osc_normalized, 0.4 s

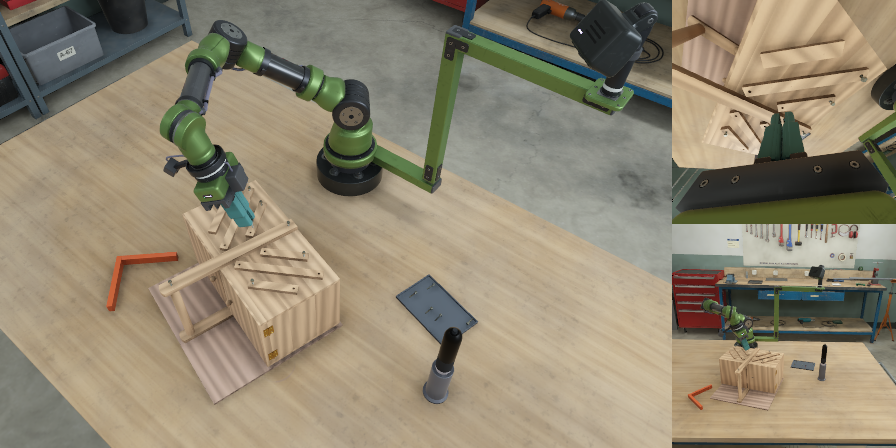R 399 60 980, -17 29 -94, -87 -50 0, 6. Camera 813 622 1745, -50 -41 -76, -63 77 0

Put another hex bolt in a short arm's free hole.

[0.004, -0.009, -0.013, 0.000, 0.000, 0.000, 1.00]
